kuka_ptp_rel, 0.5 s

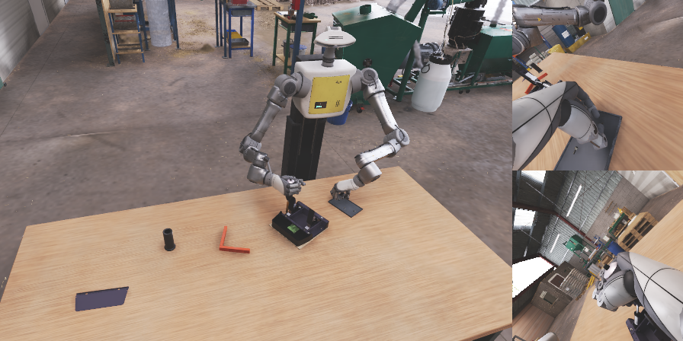R joints 9 33 14 102 102 -51 32, 634 -329 996, 17 99 1, 99 -17 2, 0, tips 22 62 116, 21 39 76, 6 37 75, -10 34 69. L joints 50 20 -58 88 82 -71 -45, 533 -67 773, -9 3 -100, 34 94 -1, 4, tips 17 -36 122, 18 -66 124, 7 -47 80, -11 -44 71. Torso joints 732. Base. Camera 1684 -879 1892, -78 24 -58, 27 96 4

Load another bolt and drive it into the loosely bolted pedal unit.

R: PTP_REL {A1 0.03, A2 0.00, A3 -0.01, A4 -0.05, A5 0.00, A6 -0.01, A7 -0.01}
L: PTP_REL {A1 -0.40, A2 -0.50, A3 -0.34, A4 -1.05, A5 -0.31, A6 0.50, A7 -0.81}
L: GRIP(4.7)
